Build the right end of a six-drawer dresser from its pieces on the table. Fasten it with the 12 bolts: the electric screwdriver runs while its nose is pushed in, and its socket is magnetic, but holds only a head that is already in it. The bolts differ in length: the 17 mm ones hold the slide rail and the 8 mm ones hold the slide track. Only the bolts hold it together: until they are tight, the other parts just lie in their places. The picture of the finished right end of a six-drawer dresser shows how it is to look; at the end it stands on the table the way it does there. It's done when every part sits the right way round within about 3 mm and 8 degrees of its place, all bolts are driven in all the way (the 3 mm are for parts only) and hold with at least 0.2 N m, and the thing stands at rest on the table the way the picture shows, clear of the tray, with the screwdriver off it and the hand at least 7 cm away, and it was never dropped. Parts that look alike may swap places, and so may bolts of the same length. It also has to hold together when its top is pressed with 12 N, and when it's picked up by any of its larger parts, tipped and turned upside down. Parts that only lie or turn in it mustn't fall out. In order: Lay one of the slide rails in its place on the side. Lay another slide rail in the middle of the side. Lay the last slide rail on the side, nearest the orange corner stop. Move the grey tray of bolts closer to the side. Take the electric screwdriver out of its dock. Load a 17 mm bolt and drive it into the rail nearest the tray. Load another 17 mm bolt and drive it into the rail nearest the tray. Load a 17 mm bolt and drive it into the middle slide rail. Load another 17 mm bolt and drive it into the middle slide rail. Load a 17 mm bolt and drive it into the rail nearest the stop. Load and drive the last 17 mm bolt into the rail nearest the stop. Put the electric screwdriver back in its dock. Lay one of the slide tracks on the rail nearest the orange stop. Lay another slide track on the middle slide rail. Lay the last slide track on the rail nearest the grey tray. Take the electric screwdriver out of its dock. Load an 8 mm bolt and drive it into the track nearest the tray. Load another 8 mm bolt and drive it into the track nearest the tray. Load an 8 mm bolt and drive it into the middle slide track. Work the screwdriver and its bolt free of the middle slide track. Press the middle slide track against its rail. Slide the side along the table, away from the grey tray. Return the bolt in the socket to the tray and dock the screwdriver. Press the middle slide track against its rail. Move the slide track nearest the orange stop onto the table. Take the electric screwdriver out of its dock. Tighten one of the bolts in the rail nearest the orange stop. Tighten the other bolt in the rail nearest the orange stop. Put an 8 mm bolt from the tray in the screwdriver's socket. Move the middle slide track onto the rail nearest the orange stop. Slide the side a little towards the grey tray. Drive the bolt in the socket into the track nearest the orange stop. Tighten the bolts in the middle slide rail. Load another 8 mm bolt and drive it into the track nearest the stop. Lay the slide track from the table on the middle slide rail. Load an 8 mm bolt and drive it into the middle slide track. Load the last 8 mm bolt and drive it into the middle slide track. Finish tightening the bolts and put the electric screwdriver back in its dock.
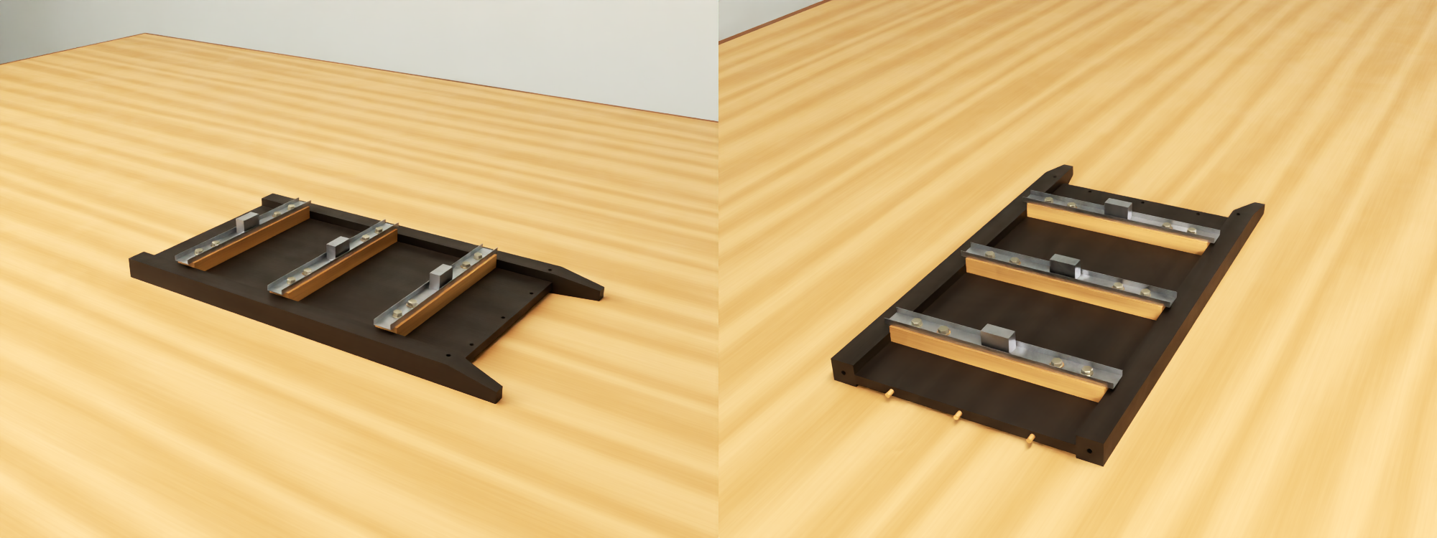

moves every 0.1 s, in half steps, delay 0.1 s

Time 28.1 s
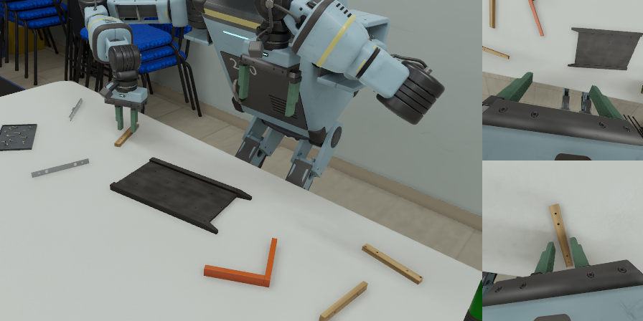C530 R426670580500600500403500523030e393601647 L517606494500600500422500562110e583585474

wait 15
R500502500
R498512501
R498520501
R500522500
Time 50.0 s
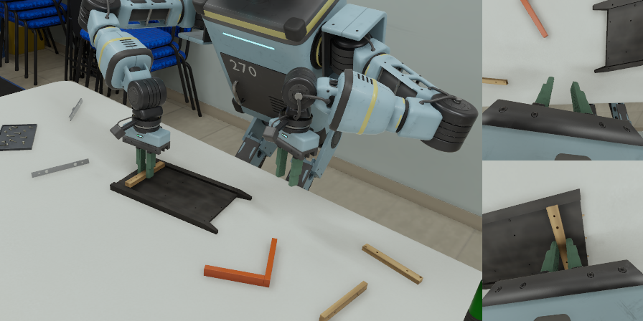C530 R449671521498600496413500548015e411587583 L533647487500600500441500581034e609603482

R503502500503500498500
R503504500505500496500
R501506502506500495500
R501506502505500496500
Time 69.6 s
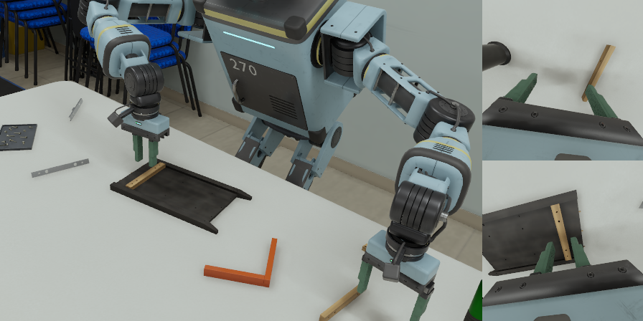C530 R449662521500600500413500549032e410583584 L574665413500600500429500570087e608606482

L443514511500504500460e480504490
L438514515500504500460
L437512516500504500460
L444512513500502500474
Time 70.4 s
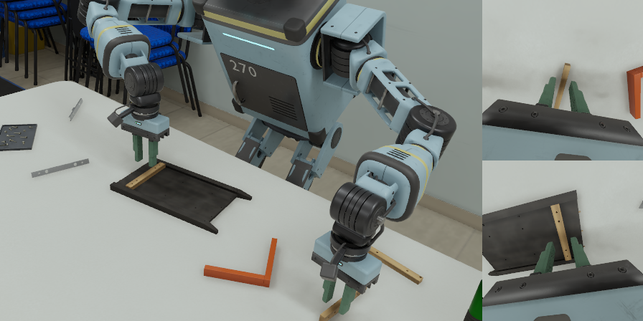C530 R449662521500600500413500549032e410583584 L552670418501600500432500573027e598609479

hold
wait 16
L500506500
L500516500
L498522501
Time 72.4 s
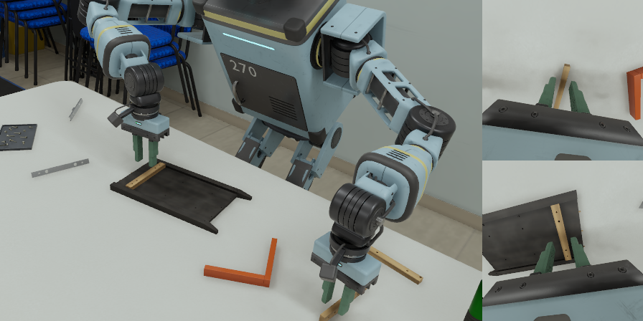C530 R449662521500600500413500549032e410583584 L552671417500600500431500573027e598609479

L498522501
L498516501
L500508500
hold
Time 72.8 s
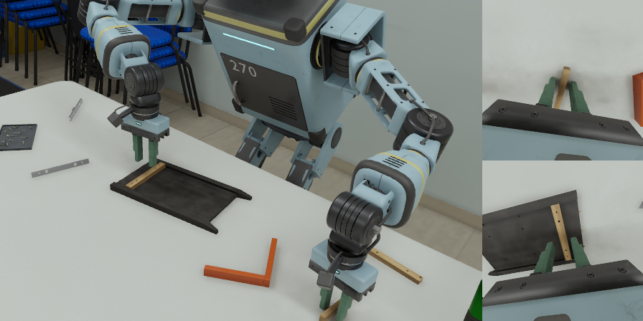C530 R449662521500600500413500549032e410583584 L552675418500600500431500573027e598611479

L500500500500500500473
hold
hold
hold
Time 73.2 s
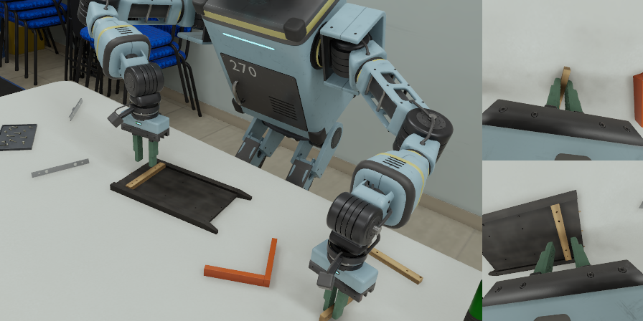C530 R449662521500600500413500549032e410583584 L552675418500600500431500573010e598611479

L502498499
hold
hold
hold
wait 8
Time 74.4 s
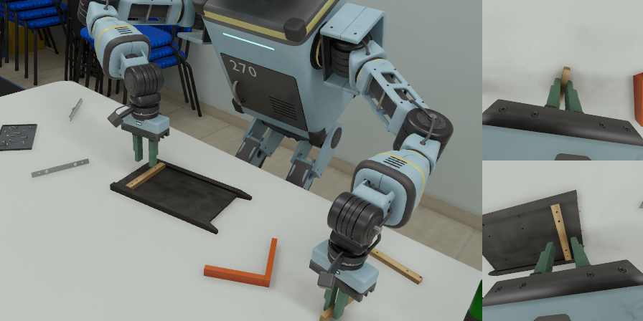C530 R449662521500600500413500549032e410583584 L552675417500600500431500573010e598611479

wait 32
R500500500502502499505 L499498498
R500498500500514493500 L497482500
R503496500495530486500 L496462501
R506492501493548475497e476506531 L490436513500508500500
R507486500494562466500 L480420530500520500500
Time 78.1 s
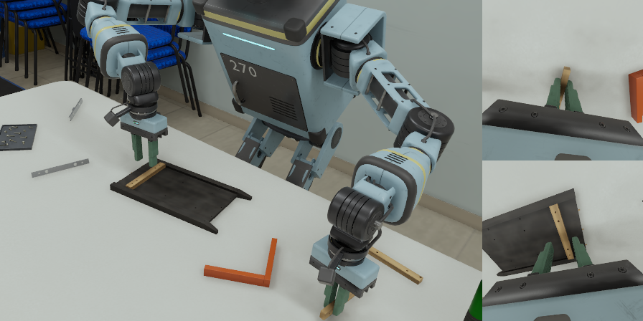C530 R449662521505600498419505558037e409584586 L552671417500600500431500573010e598610479

R508482501498570461500 L466434551500538500500
R507484502503572458500 L452462572500554500500e518484504
R507484502507572454500 L443480584502562499500
R507482502512570450500 L443484587502562499500
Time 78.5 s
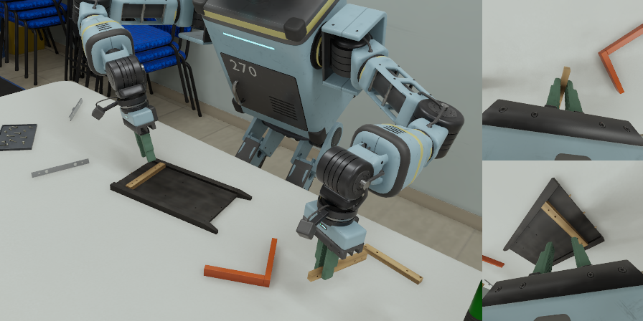C530 R451658521529595488460523589034e402588595 L545658428500600499453501588010e602605479

R508482501517568449500 L444484588503564500500
R507482500521566449500e482524539 L444484588501564502500
R507480500527562446500 L445484585501564502500e486498495
R506478501530558444500 L446484584502562499500
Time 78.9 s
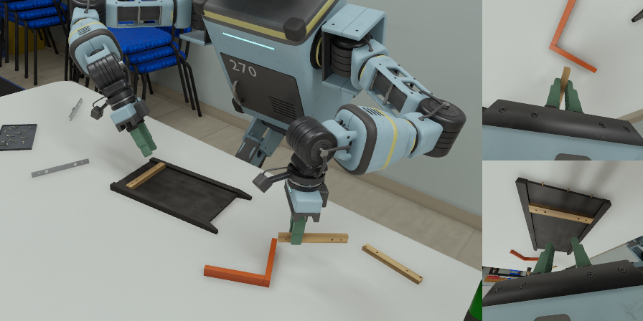C530 R453654522553582477518515597034e397593605 L533654446500600499498501600010e602605479

R503476500532554443500 L445484583502562499500
R502482503536550442500 L447488581502564499500
R504478502539546440500 L447484581501564502500
R505476504544542439500 L448484583501562502500e456498489
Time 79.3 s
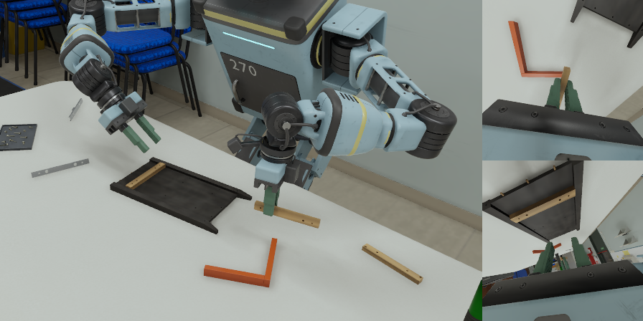C530 R453650522573561469554477581034e395600612 L521651464501600500544500590010e596605478

R505476504545536437500 L445484583500562500500
R504476502547530436500 L441482584500562500500
R504478502550526437500e502530509 L439484585500562500500
R509478498551522435500 L439484585500562500500
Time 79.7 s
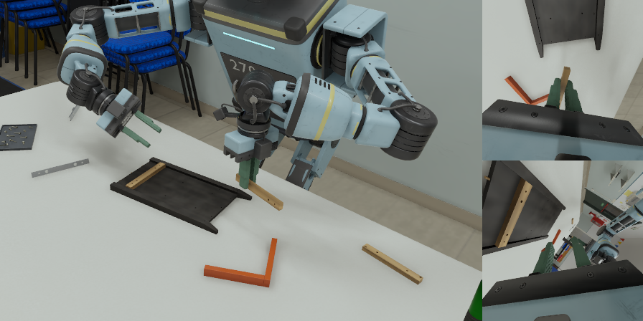C530 R455644522586536463550428548034e395608617 L509647482500600500580500560010e585606475

R527478492550516437500 L442482585502562499500e419490497
R546482485546510442500 L442480585500562500500e419468499
R551488481536504455500 L443484584501562502500
R547496482522502470500 L442486582503562500500e412482510
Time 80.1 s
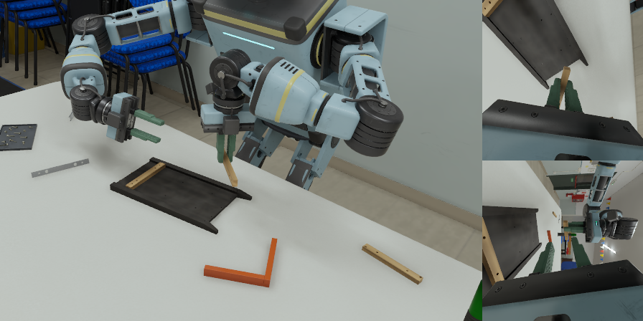C530 R460640521591508461514402511034e396614615 L496643501500600499599500517010e567603474

R529498488512500486500 L440486579502560499500
L439486575500556500500e410478521
L447490559500542503500e432468520
L459496539501528502500
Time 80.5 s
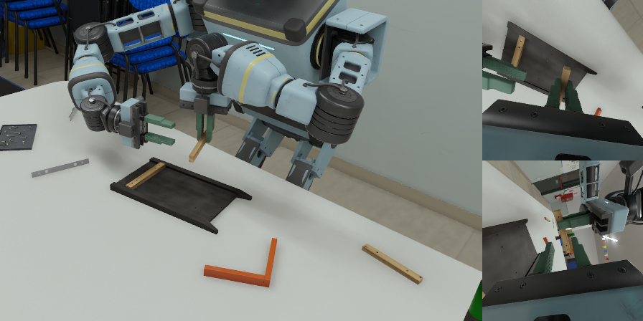C530 R466639518592500461500400499034e398618612 L483640518501600500596499473010e547599478

L477500520501514502500
L492500506500506500500
hold
hold
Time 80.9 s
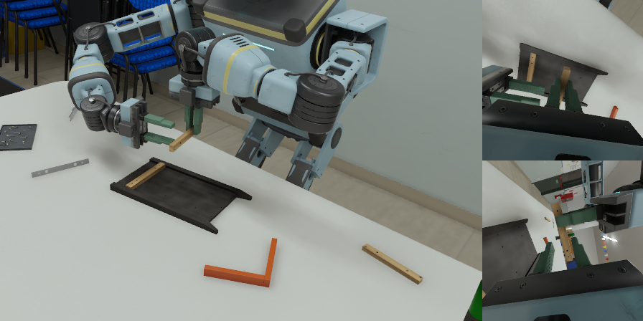C530 R466639518592500461500400499034e398618612 L477640523500600500591500459010e540596480

hold
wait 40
R508498497500502500500
R520494490
R527494486
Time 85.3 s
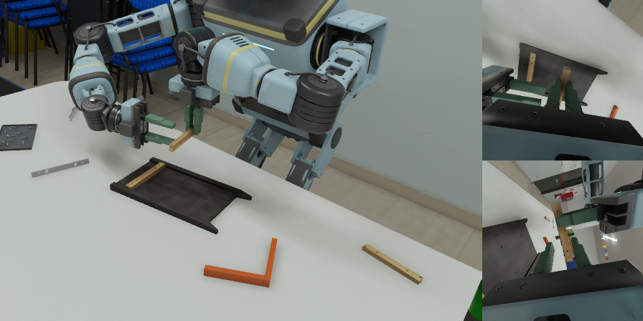C530 R467639518592500460500400499034e398618612 L477640523500600500591500459010e540596480

R529496488
R525498490499502498500
R523500490
R517500492500500500500
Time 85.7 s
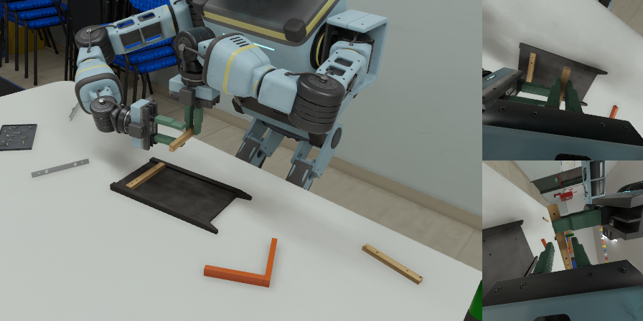C530 R473638515591499459499400500034e400619609 L477640523500600500591500459010e540596480

hold
hold
hold
R500500500500500500466
R500500500
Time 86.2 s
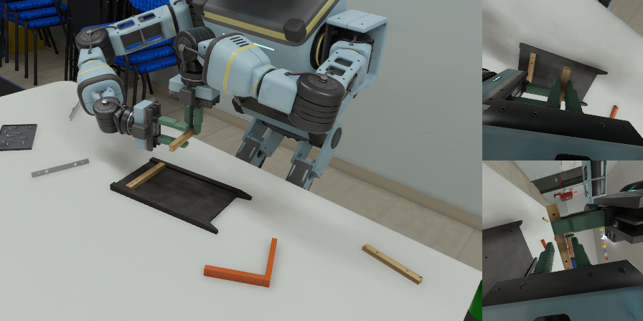C530 R475638514591500460500400500034e400619607 L477640523500600500591500459010e540596480

hold
hold
hold
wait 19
L500502500500500500516
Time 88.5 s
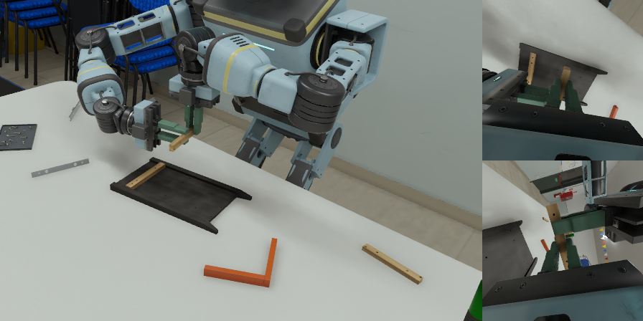C530 R475638514591500460500400500015e400619607 L477640523500600500591500459010e540596480

hold
hold
hold
L500492500
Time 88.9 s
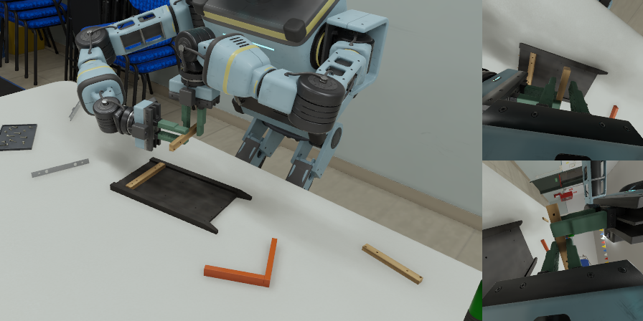C530 R475638514591500460500400500015e400619607 L477640523500600500591500459026e540596480

L499480498
L500466497
L502454499e502470499
Re500492497 L504454499e503460500
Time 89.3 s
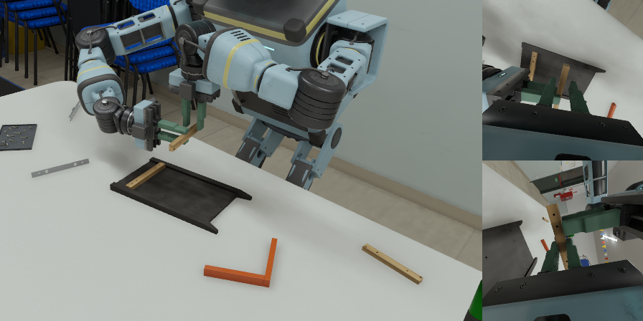C530 R475638514591500460500400500015e400619607 L478635523500600500591500459026e540594480

L503464500e506454501
L503478500
L500492500
hold
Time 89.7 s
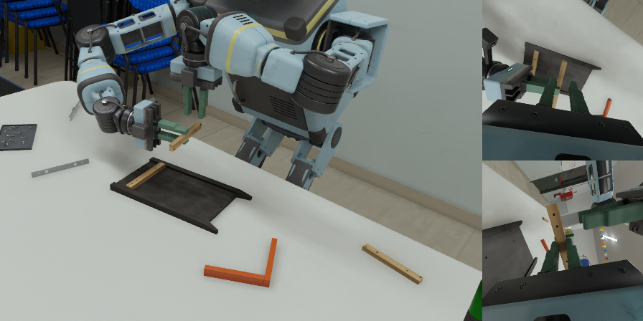C530 R475638514591500460500400500015e400618607 L478628523500600500591500459026e541586480

hold
hold
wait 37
R493500500500502500500 L500500500501494502500
R473496501500506500500 L498504497505480506500e515500493
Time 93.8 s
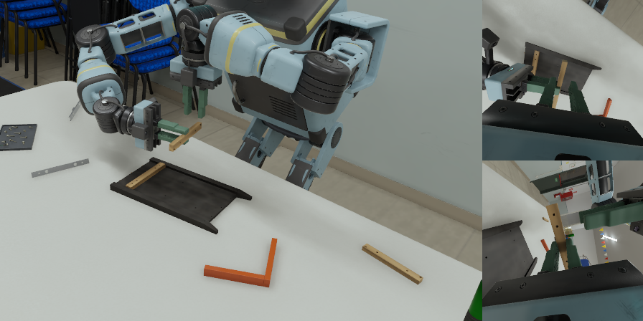C530 R475638514591500460500400500015e400618607 L478628523500600500592500460026e541586480

R447492500501512502500 L495508494510464510500
R419490499501518502500 L495512491514444512500
R405486495498522501500 L494514489521430514500
R411486485499526498500 L493516488525426513500
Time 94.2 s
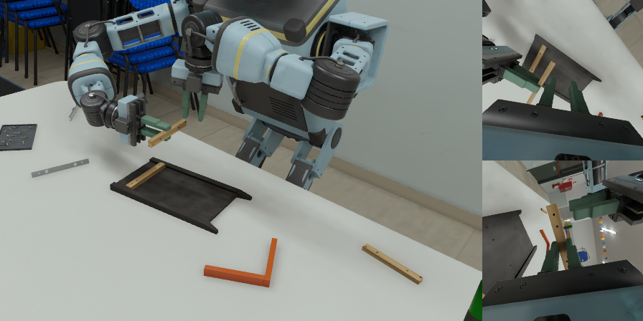C530 R461636514587501450501400499015e398617613 L477630521491599507599509492026e546588478

R435486474499526498500 L492516486530422512500e552528485
R484492469499516498500 L492516486535422509500
R519500473 L493516485538424506500
R522502483500502500500 L493516485541424504500
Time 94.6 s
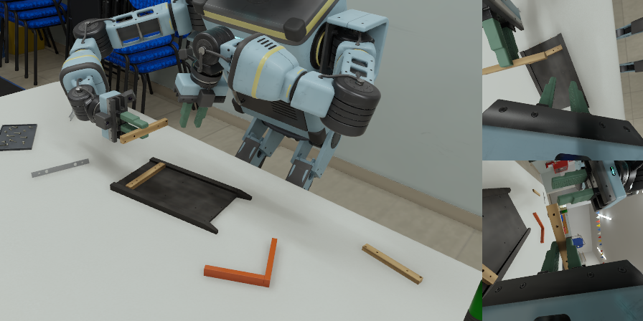C530 R452634509579500439500400500015e396616618 L475633518476595520586512550026e556595475

L493516488541426501500e549532495
L493516488544428499500
L493516485549430498500
L493516485552432495500
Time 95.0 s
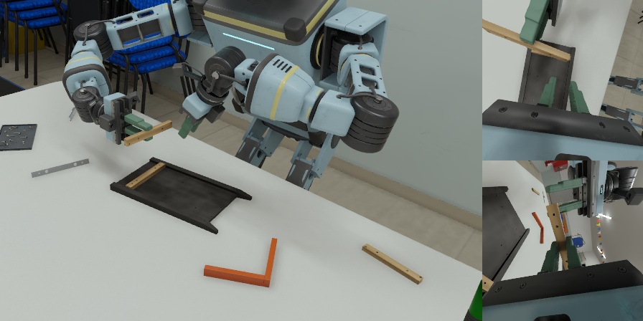C530 R454634508578500438500400500015e397617616 L474637516461586532547489588026e566602474

L495514486555436493500e544528504
L494512489558438490500
L495512486559440488500
L495514486560444486500
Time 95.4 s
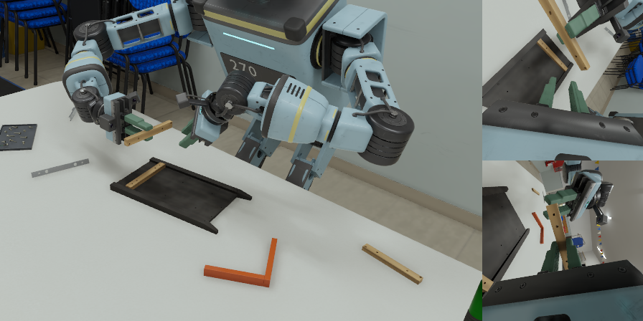C530 R454634508578500438500400500015e397617616 L473640513447573543501450587026e576609475

L495512486563446484500
L495512486566450484500
L495510486568454483500e525524509
L493512485570456479500
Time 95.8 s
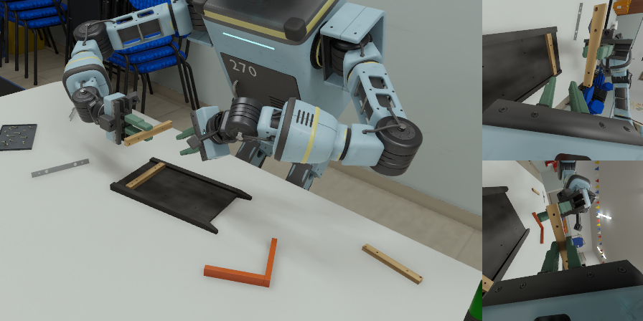C530 R454634508578500438500400500015e397617616 L472643510436557552465419547026e583616477

L493512485571460478500
L495510486573464477500
L496510485575468475500
L496512485575472475500
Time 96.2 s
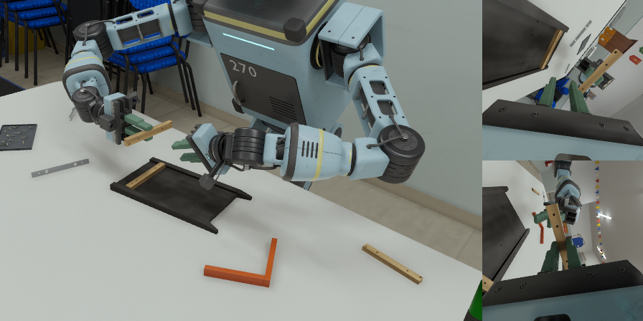C530 R454634508578500438500400500015e397617616 L470645507429539558445418488026e586622479

L493512485577476476500e503530513
L490510487577480476500
L485508494578484473500e487542520
L473506511576488471500e476564531
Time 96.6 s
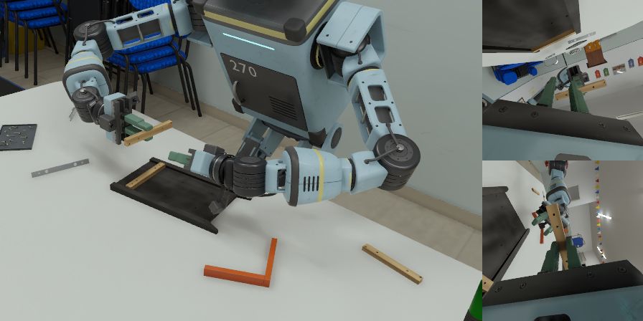C530 R454634508578500438500400500015e397617616 L469647504424518562438452438026e587629482

L464502525570492476500e466572538
L460500530554496481500e464560532
L465498527536498488500
L479498516518498494500
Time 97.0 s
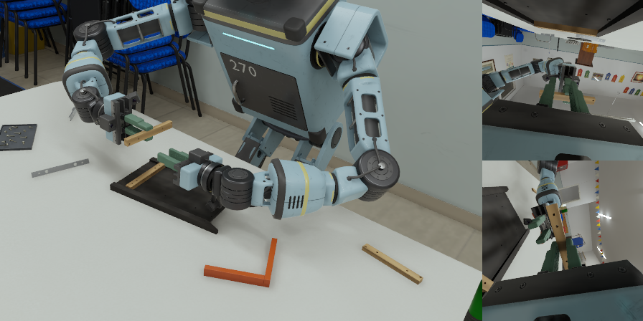C530 R454634508578500438500400500015e397617616 L461647509422502563437495423026e580642489

hold
hold
hold
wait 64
R500500500498500501500 L503500498
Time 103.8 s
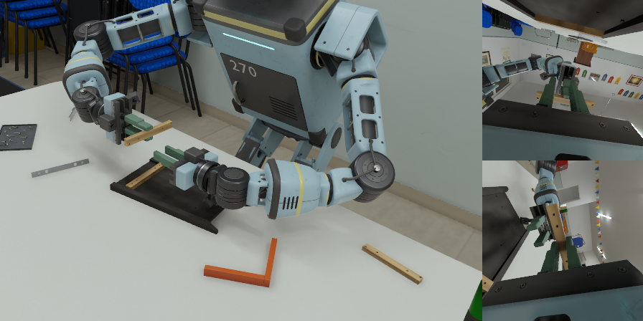C530 R454634508578500438500400500015e397617616 L460647510422500562438500422026e578643490

R503504500493500513500 L516500488
R508510501486500528500 L532500476497500500500
R511512501478498547500 L550500469482502499500
R513516500471494560500e491456489 L561500468464502500500
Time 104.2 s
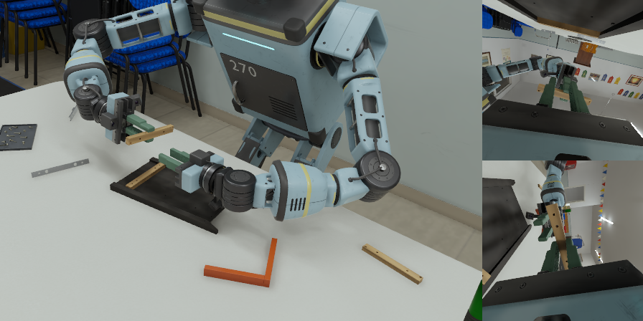C530 R455636508578506438514401508015e397616616 L464647507422502563437498422026e581643490

R514516499467488568500 L562502475449504499500
R514518499466484571500 L558504483440508498500
R513518500468480570500 L554504489439514496500
R512518503468476570500 L556504487439516496500
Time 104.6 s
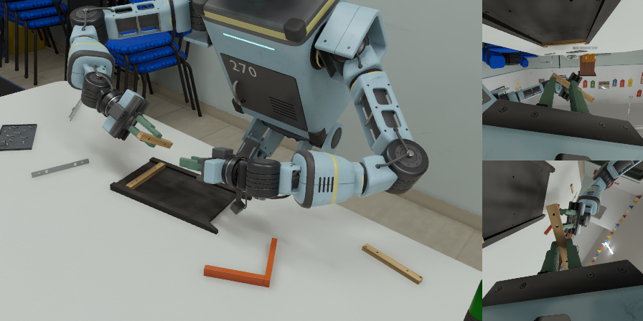C530 R458639508574530440557425534015e395606613 L477648502425527560434470431026e593633486

R513518500470472569500 L559504488439520496500
R513518500471468568500 L560506486440522494500
R511518501474464568500 L560506486443526491500
R510518503477460565500e521426459 L560506486445528491500
